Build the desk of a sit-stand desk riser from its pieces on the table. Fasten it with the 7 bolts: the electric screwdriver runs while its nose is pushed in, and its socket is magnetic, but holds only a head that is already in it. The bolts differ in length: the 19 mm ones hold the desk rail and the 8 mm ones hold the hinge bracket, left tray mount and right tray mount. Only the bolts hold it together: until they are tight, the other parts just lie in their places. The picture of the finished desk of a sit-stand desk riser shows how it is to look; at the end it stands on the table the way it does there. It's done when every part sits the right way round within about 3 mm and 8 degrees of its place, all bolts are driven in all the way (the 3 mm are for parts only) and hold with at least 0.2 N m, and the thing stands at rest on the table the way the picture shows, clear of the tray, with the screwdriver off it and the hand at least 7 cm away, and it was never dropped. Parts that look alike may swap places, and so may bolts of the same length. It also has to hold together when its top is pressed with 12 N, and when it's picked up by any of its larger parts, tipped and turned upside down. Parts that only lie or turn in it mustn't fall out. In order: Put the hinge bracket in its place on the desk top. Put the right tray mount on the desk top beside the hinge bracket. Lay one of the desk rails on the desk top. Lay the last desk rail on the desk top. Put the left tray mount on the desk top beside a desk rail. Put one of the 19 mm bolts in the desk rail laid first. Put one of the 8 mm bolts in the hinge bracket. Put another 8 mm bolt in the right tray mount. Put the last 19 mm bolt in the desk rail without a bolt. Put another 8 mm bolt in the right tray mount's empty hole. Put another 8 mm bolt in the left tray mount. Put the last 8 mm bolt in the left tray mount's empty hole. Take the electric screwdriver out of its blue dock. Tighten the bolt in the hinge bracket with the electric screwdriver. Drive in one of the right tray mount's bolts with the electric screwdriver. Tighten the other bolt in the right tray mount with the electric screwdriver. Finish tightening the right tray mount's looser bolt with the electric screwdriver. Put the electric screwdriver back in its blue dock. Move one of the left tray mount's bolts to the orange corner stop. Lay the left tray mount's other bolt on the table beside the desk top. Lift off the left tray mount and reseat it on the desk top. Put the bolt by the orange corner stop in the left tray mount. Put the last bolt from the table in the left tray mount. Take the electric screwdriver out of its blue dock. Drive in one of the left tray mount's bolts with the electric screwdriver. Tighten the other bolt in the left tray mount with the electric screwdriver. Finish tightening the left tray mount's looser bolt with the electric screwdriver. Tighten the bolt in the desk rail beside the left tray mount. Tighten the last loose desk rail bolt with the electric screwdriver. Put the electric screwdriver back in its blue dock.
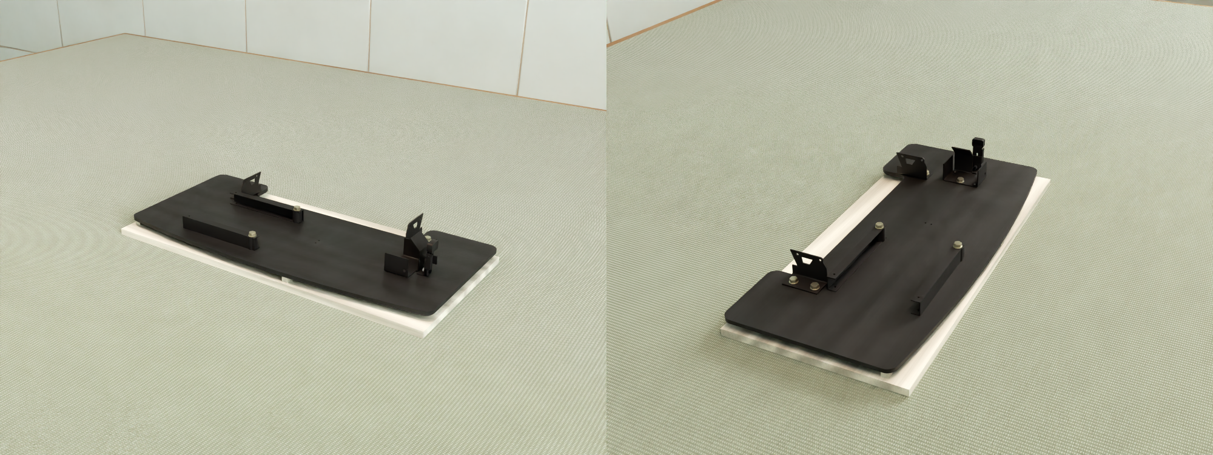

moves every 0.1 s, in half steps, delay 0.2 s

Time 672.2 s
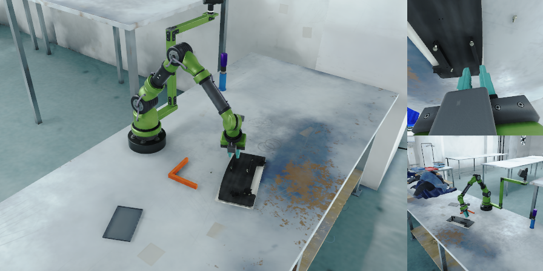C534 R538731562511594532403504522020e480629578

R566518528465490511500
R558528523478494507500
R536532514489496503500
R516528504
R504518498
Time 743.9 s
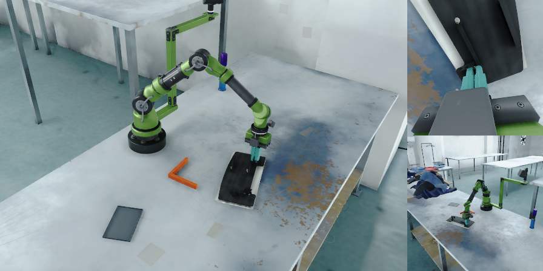C534 R558740566498600494416501554006e499641592

R500504500
R500504500
hold
R500504500
hold
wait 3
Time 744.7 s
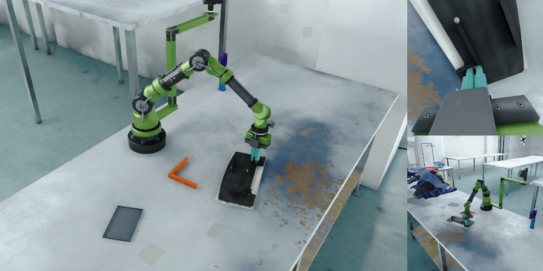C534 R558741566498600494416501554006e499641592

hold
Re506504514
hold
R500502500
R500500500
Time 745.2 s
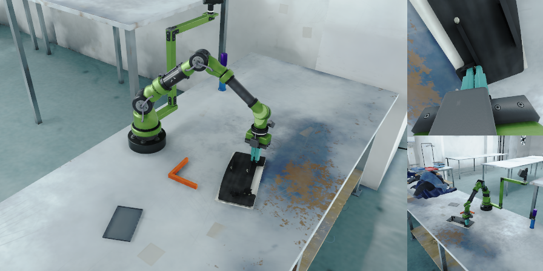C534 R558741566498600495416501554006e499641594

hold
R499500501
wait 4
R500500497
hold
R500502497
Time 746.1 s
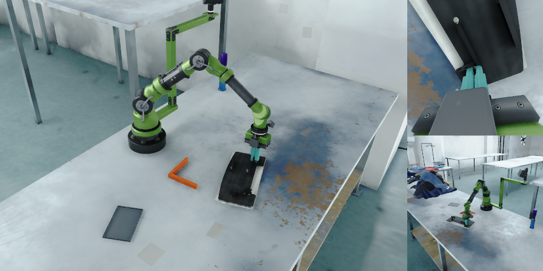C534 R558741566498600494416501554006e499641594

R501502499
hold
R503502500
hold
R503502503
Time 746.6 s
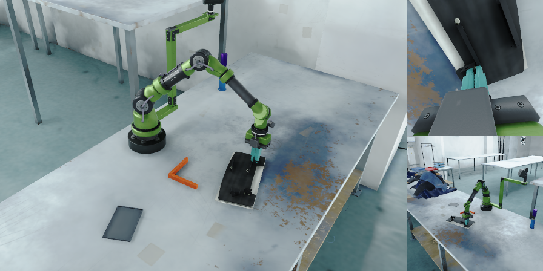C534 R558741565498600494416501554006e500641594

hold
R500502503
R499502504
hold
R497502503
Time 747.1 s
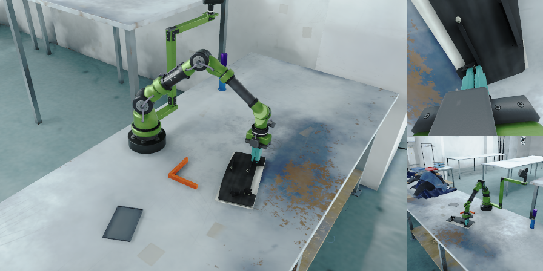C534 R559741566498600494416501554006e500641594

R497500500
R500498497
hold
R501502499
hold
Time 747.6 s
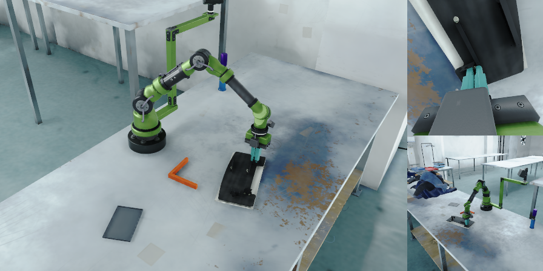C534 R558741566498600495416501554006e500641594

hold
hold
hold
hold
hold
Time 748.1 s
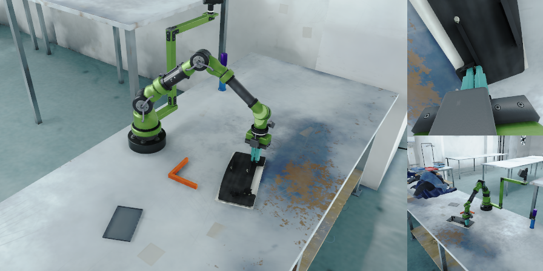C534 R559741566498600494416501554006e500641594

hold
R500502500e506504517
hold
hold
R500500500
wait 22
R500502500
R501502501
hold
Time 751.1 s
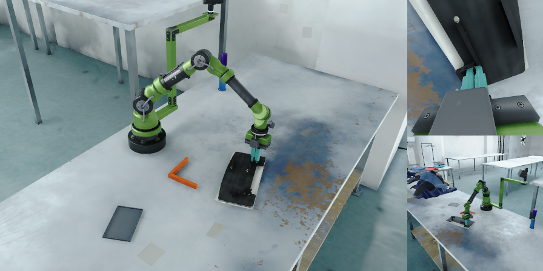C534 R558742566498600494416501554006e501642596

hold
hold
R499502499
hold
R500502500
hold
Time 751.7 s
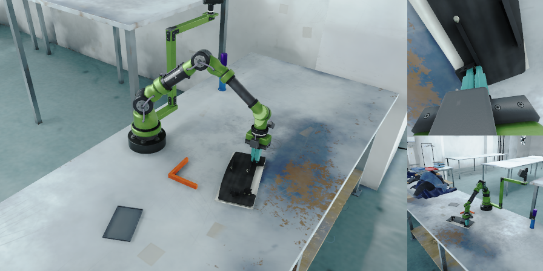C534 R559742566498600494416501554006e501642596

hold
hold
hold
hold
hold
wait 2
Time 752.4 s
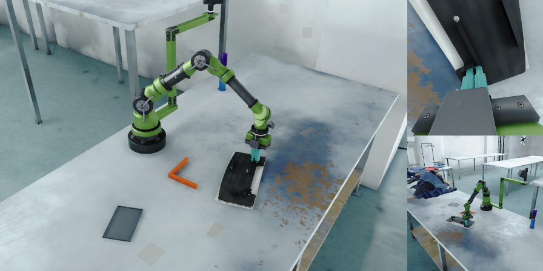C534 R559742566498600494416501554006e501642596

R500500500
hold
R500500500500500500514
R500500500500500500506
hold
hold
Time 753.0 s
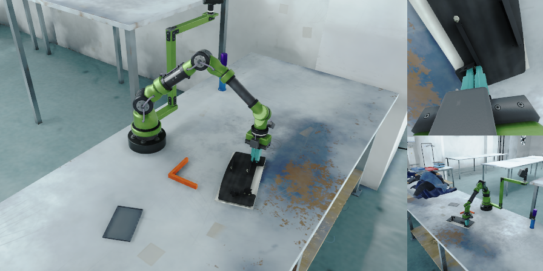C534 R559742566498600494416501554006e501642596

hold
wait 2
R500496500
R500490500
R500480500
R500472500
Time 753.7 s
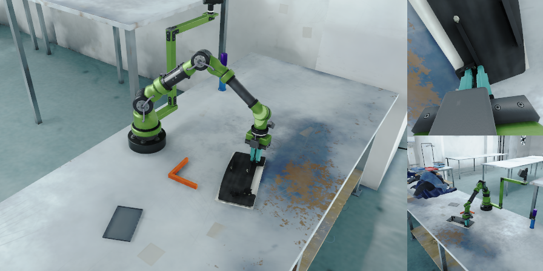C534 R559742566498600494416501554012e501642596

R500474500
R500482500500500500520
hold
R499498499
hold
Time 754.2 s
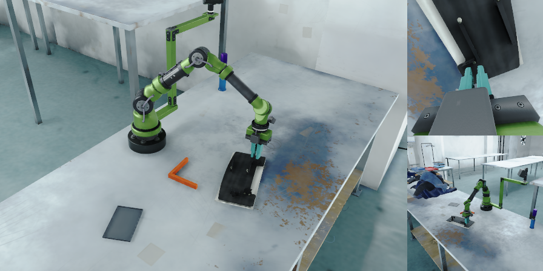C534 R559736566498600494416501554012e498640597

hold
R500500500
hold
hold
hold
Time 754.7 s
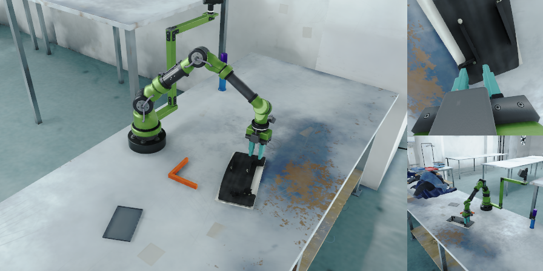C534 R559736566498600494416501554032e498639597

hold
hold
Re505504513
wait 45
R500500500500500500488
R501498501
R501492501499496501500
R503488506493476502500
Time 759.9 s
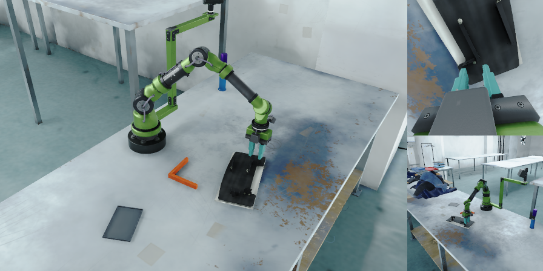C534 R559736566498600494416501554032e499640598

R506486511487452502500
R506488517482430508500
R506492517474412514500
R508494515472406518500
R506496517473408524500
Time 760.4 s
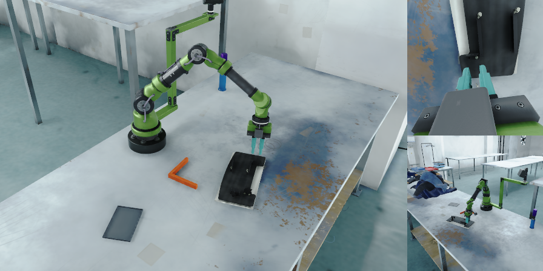C534 R560732568498598482401501514020e497638601

R505498513471412528500
R505500513473414532500
R505500513473416538500
R506500514471418541500
R506500514471420544500
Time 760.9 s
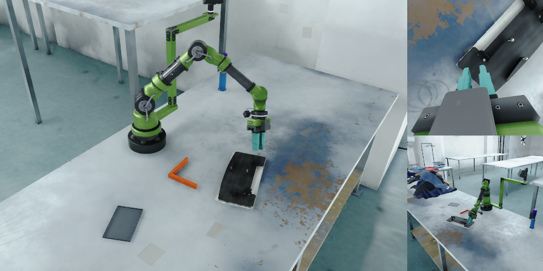C534 R561732572501590456429470437020e497638609

R505500513471424549500
R505502513470428554500
R505502515470430556500
R505502515470432562500e515522516
R506502514470436565500e517524505
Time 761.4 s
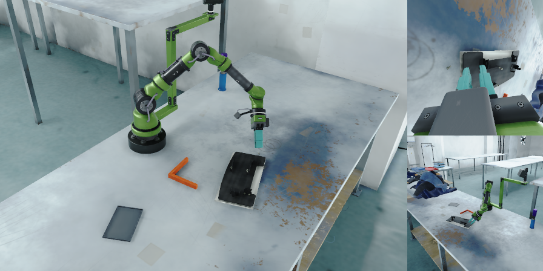C534 R563732576503575434509434426020e499642617

R506504511469442566500e519528509
R505506513469444569500e520532511
R505506513469448572500
R505508510469454572500e520538513
R506514511470460568500e522540509
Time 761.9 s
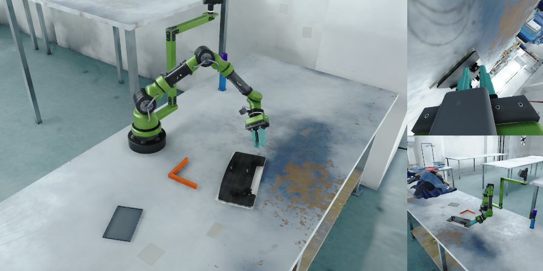C534 R564733580505555417582450472020e503649621

R505520510474468563500e522542509
R503524508481478545500
R500526503491490522500
R499520501
R500512500
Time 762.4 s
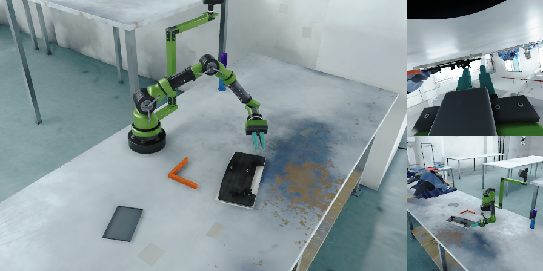C534 R566738582506538408600498506020e509660624

R500506500500498500500
hold
hold
hold
hold
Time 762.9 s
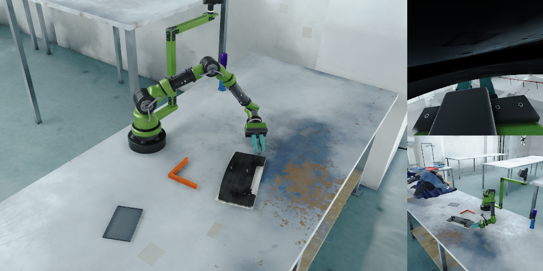C534 R566740583507537408600500507020e510662625

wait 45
R500500500500500500492
R500504500
R500508500
R500510500
R501512499
R501508499
R500504500500500500488
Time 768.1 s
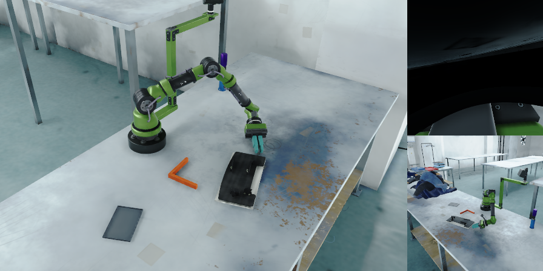C534 R565742582507537408600499507012e510663625

hold
hold
hold
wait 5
Re495504520
hold
